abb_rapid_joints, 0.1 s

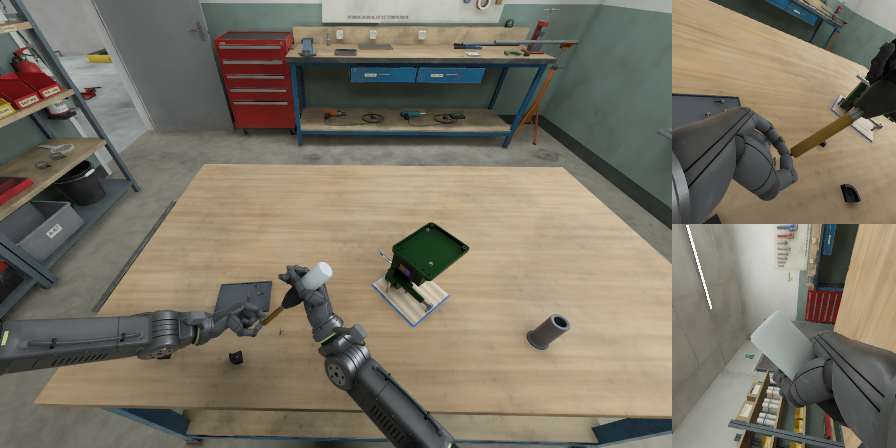R joints 2 7 -45 97 28 23 100, 439 94 245, 17 75 63, 98 -10 -15, 0, tips 14 44 98, 17 47 105, 4 35 100, -11 44 104, -24 55 93. L joints 74 65 -126 106 44 13 101, 407 168 84, -19 -86 -47, -96 7 27, 0, tips 16 -34 90, 16 -45 91, 5 -38 54, -9 -35 48, -18 -35 44. Torso joints 758. Base. Camera 135 2 672, 72 0 -69, 0 -100 0
T_ROB_R: MoveAbsJ [2.4,7.3,-45.2,97.0,28.4,23.0,99.6], vmax, fine, tool0;
T_ROB_R: g_MoveTo 0.0;
T_ROB_R: Set_thumb [14.5,44.5,98.1];
T_ROB_R: Set_index [17.3,46.9,105.3];
T_ROB_R: Set_middle [4.1,35.2,100.3];
T_ROB_R: Set_ring [-11.3,43.8,104.5];
T_ROB_R: Set_little [-24.2,55.0,92.6];
T_ROB_L: MoveAbsJ [73.8,65.0,-125.9,106.3,44.3,12.7,100.7], vmax, fine, tool0;
T_ROB_L: g_MoveTo 0.0;
T_ROB_L: Set_thumb [15.6,-33.5,89.8];
T_ROB_L: Set_index [16.4,-44.8,91.0];
T_ROB_L: Set_middle [5.4,-38.0,53.6];
T_ROB_L: Set_ring [-8.8,-35.4,47.9];
T_ROB_L: Set_little [-17.9,-35.2,43.8];
Set_torso [757.5];
Set_base [0.0,0.0,0.0];

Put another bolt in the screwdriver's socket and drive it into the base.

T_ROB_R: MoveAbsJ [2.3,7.3,-45.1,97.3,28.5,22.6,99.4], vmax, fine, tool0;
T_ROB_R: Set_thumb [21.7,71.7,76.9];
T_ROB_R: Set_index [16.4,16.7,87.1];
T_ROB_R: Set_middle [4.1,34.7,100.0];
T_ROB_R: Set_ring [-11.3,43.5,104.4];
T_ROB_R: Set_little [-23.9,54.0,92.4];
T_ROB_L: MoveAbsJ [74.0,65.2,-126.1,106.4,44.2,12.7,100.8], vmax, fine, tool0;
T_ROB_L: Set_thumb [16.6,-36.6,88.8];
T_ROB_L: Set_index [16.3,-42.6,89.6];
T_ROB_L: Set_ring [-8.9,-35.3,47.6];
T_ROB_L: Set_little [-17.5,-35.2,43.9];
